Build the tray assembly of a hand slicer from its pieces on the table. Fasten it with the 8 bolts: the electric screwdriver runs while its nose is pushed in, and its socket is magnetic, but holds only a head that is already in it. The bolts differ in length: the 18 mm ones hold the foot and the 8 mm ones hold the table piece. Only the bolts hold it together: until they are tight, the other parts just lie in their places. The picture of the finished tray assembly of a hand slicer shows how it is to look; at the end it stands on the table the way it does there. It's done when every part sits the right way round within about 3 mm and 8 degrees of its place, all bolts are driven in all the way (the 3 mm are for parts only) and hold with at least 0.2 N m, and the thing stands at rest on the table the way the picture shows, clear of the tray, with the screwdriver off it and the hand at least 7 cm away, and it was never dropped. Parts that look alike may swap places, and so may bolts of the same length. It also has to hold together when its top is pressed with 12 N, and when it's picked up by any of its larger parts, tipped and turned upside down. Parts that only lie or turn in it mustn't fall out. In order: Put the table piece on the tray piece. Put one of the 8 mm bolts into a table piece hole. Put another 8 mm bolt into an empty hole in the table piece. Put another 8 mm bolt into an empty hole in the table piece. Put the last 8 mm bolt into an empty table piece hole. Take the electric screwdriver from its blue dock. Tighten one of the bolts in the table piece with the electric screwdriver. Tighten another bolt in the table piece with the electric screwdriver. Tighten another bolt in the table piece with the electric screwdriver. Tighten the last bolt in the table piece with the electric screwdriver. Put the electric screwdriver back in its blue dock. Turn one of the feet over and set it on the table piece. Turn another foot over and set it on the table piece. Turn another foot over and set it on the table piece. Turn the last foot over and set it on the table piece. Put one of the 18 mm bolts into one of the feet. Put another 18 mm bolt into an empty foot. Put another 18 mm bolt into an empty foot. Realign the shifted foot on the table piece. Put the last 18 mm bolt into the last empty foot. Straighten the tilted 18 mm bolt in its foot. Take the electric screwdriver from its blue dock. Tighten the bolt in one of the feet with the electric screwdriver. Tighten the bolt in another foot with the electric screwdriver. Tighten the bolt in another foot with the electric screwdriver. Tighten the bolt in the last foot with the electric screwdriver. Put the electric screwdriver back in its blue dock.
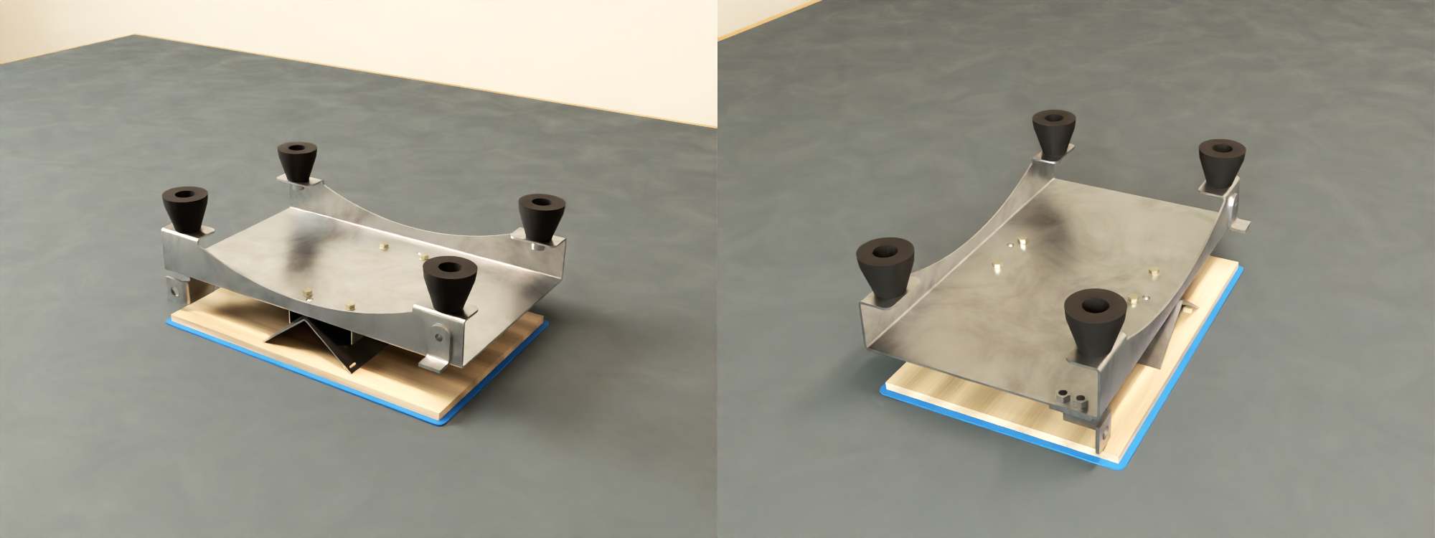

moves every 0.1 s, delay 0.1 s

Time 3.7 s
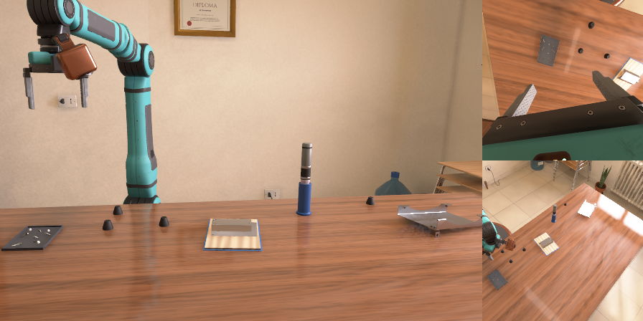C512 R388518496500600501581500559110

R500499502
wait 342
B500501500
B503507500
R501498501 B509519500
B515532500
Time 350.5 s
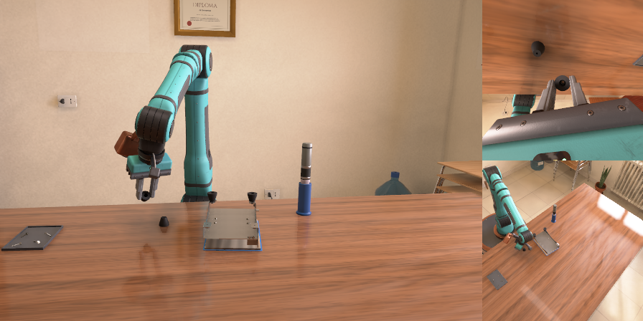C512 R435582518480593531416500446027

R553488453479500487500
R554489454479500487500
R554489455479500487500
R554489455479500487500
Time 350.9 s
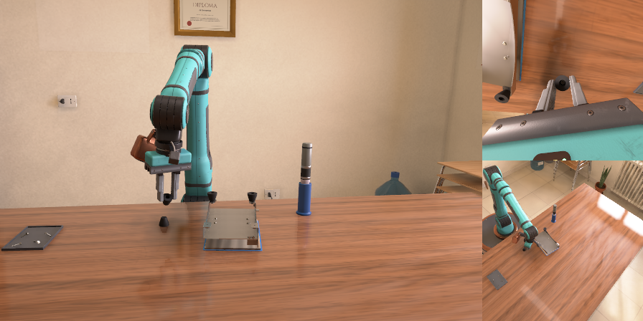C512 R452578504493599510416500446027

R553488456479501487500
R550488457479501487500
R543491463482500489500
R535498469485500491500
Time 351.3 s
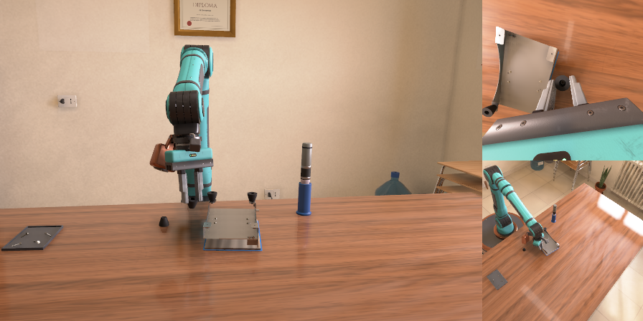C512 R473574487510598483415499447027

R524507479489500493500
R514513487
R505515495
R501512499
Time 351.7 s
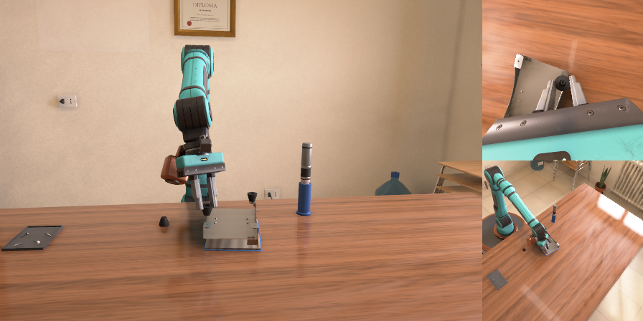C512 R481576480517595473416500446027

R500509501
R500505501
R500503501
R500501501
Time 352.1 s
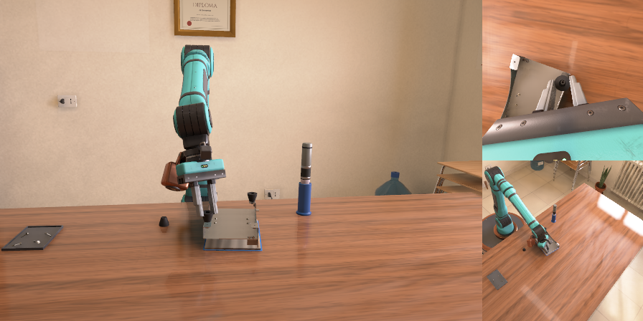C512 R481580479518594472416500446027

R499500501
hold
hold
hold
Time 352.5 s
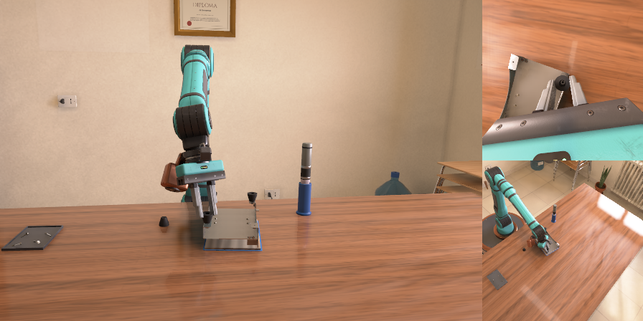C512 R481581479518594472416500446027

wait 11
R501499501499500500500
R501500501499500499500
R500501500
R500502500499500499500
R500502500
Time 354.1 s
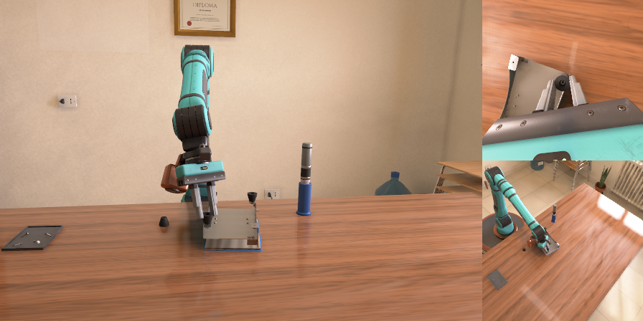C512 R481582479518594471416500447027

R500501501
R500500501
hold
R499501500
hold
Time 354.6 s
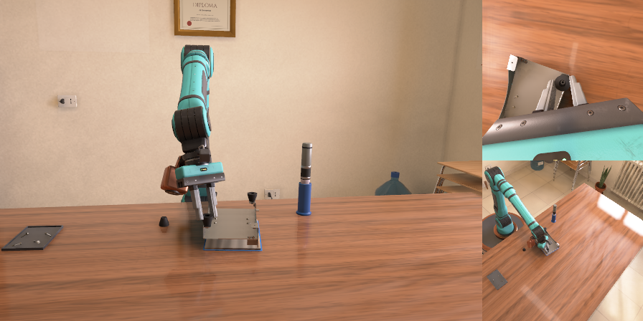C512 R481582479519594471416500446027

hold
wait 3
R500501501500500501515
R500501501500500501513
hold
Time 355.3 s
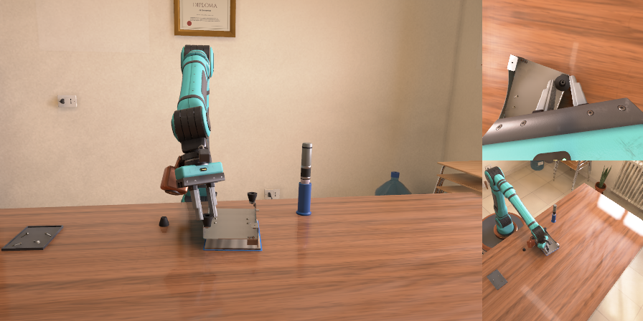C512 R481582479519594471416501446031

R500498501
hold
hold
hold
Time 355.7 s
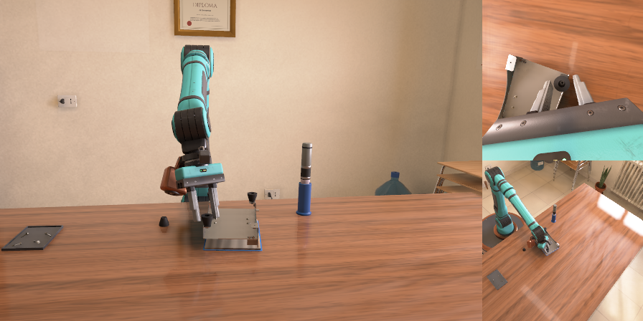C512 R481583479518594471416500446040

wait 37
R500498501
R500494501
R501487501
R500474501500499500500
R499464503501497501500
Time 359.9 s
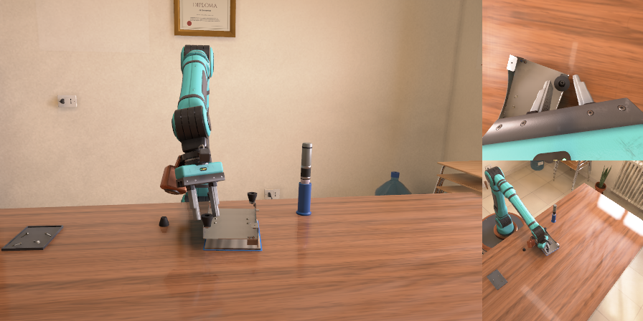C512 R481581479518594471416500446040

R494466511506489505500
R489476521511479509500
R483492528515470514500
R480501532516466516500
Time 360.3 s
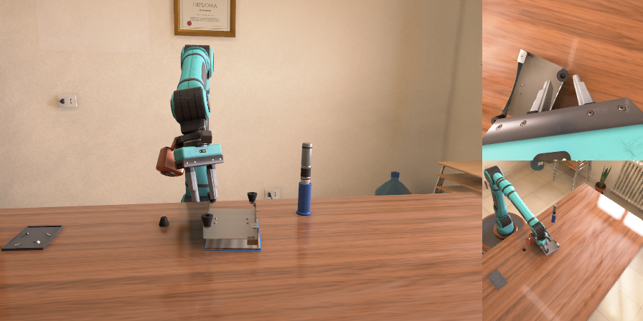C512 R479571480517595476420499440040

R478506532515465519500
R476508532513465520500
R476508529511465522500
R476508527509465523500
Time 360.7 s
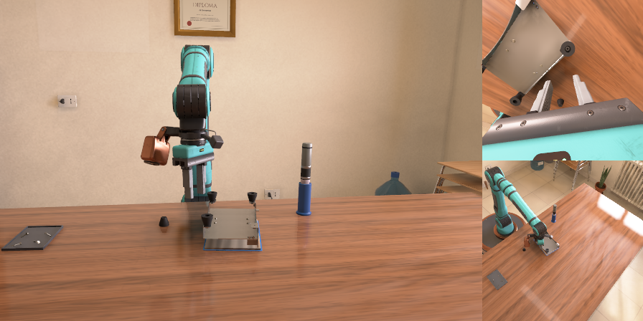C512 R471572492500600499454499411040

R477507526506464524500
R477507526503464525500
R477507525500465525500
R477506523497465524500
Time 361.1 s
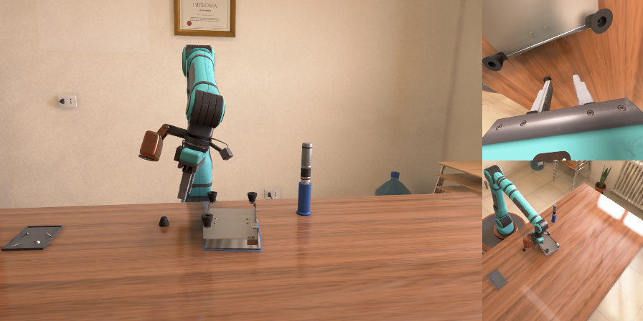C512 R463575501472596501496500400040

R477505522495465523500
R476503521492465523500
R478503521490465522500
R479504521487465521500
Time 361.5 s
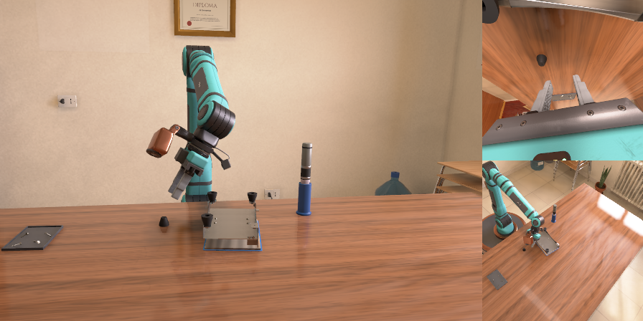C512 R454577508450584479538500407040

R481509520486465519500
R484516518485467516500
R490528514488474511500
R495536510492483507500
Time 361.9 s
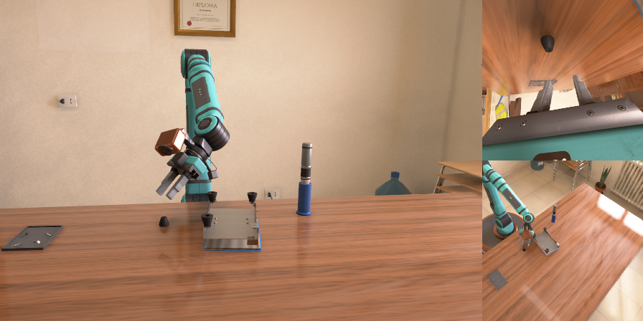C512 R447580514447565445572500431040

R498535506496492503500
R499525503498497501500
R499513502
hold
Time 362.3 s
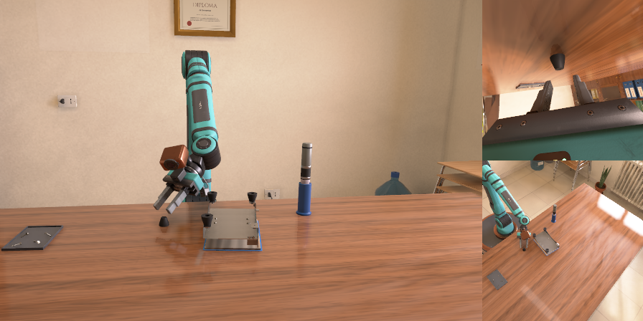C512 R445591516453557433582501442040

hold
R500499501
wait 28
R500500501
R499504501
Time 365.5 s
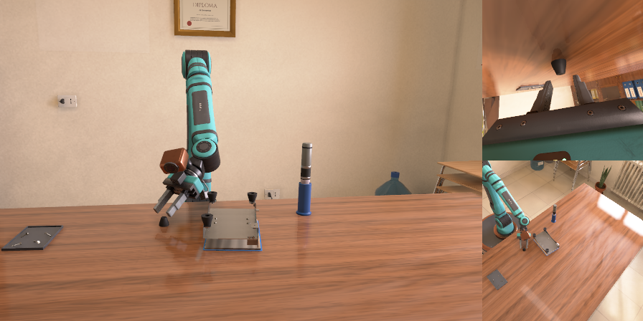C512 R445592516453557433582500442040

R499509501
R499513501
R499514501
R499512501
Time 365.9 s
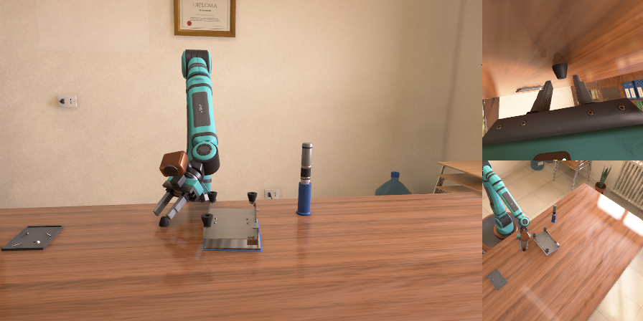C512 R445595516453557433582500442040

R499508501
R500505500
R500503500
R500502500
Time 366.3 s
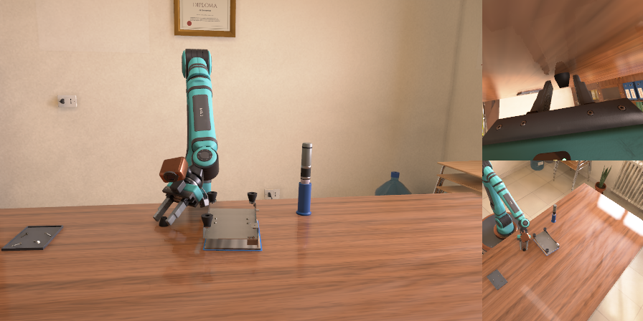C512 R445599516453557433582500442040

hold
R500500501
R500500501500500500460
hold
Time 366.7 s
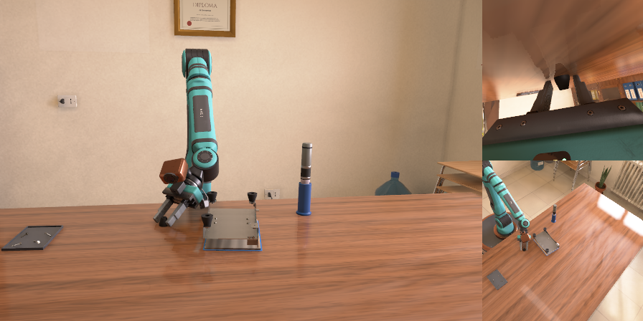C512 R445600516453557433582500442040

hold
hold
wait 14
R499497500501500499500
R499495500502500498500
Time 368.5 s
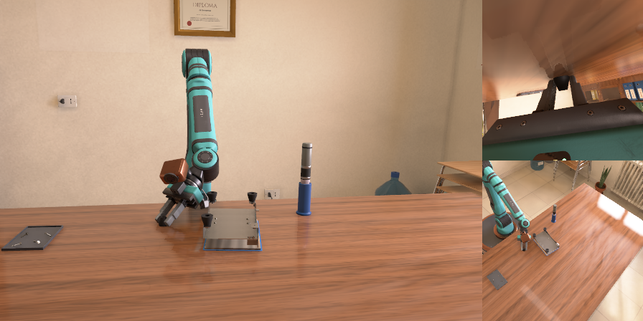C512 R445600516453557433582500443027

R498493499506500495500
R499494499512500491500
R498495499517500488500
R498496499520500486500
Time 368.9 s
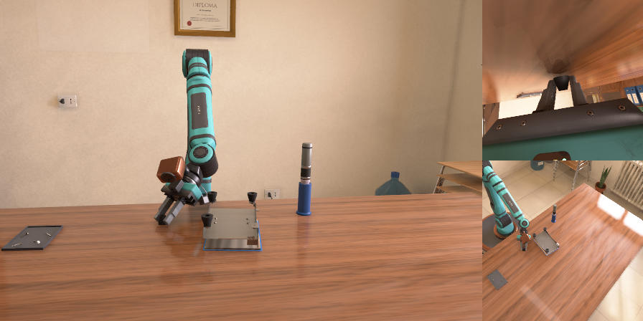C512 R445599516456564437582500442027

R498497499521500485500
R498498499523500483500
R499498499524500482500
R499499499528500479500
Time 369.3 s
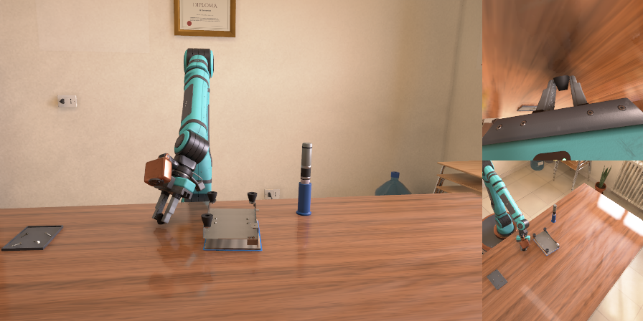C512 R444598516468585457582501442027

R500499499530500477500
R500501499533500475500
R500501500533499475500
R500502500531499477500
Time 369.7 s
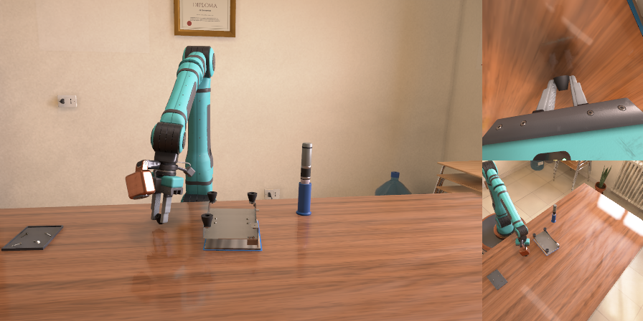C512 R444598515489598485582500442027

R501503501528500480500
R501503501522500485500
R501502501517500489500
R500501501512500493500
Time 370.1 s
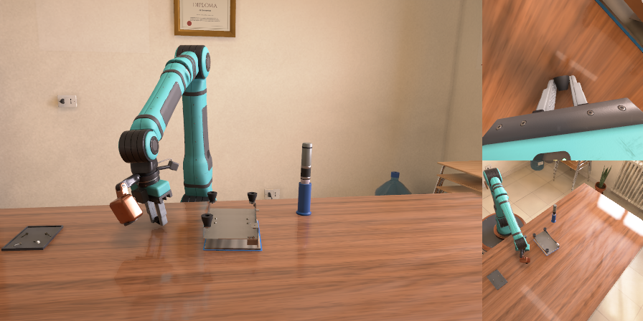C512 R444599515518595524582500443027

R499501501508500495500
R499501501505500497500
R500500501503500498500
R501499501502500498500
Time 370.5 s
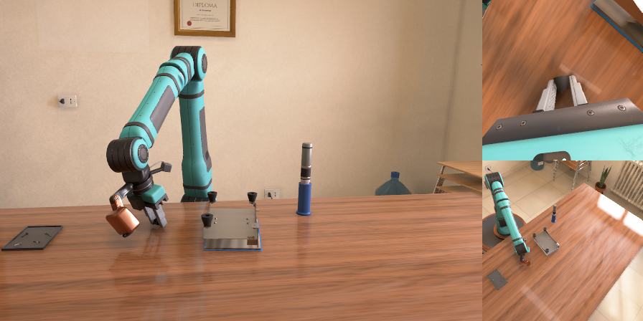C512 R444600514524591535582500443027

hold
R500499500
R500499500500500500514
R500499501500500500513
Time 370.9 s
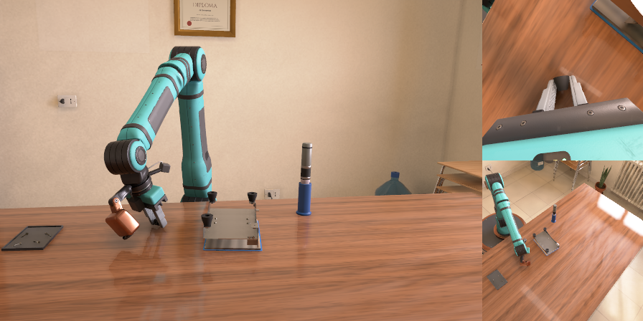C512 R444600514526589537582500443027

hold
hold
hold
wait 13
R500498501498500502500
